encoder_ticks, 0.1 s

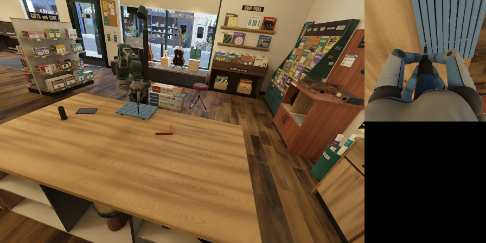R joints -15 -32 32 79 0 69 -81, 529 369 176, 0 0 -100, -61 79 0, 25, tips 0 -23 156, 23 0 156, 0 22 156, -21 0 156. Torso joints 554. Base. Camera 1581 959 695, -84 -16 -51, -24 96 10
1880,1688,2415,2946,2042,2834,1128,25,0,-23,156,23,0,156,0,22,156,-21,0,156,554,0,0,2048

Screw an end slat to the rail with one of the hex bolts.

1856,1679,2436,2920,2038,2837,1087,11,1,-6,147,-8,-1,135,4,-2,142,0,-1,144,554,0,0,2048
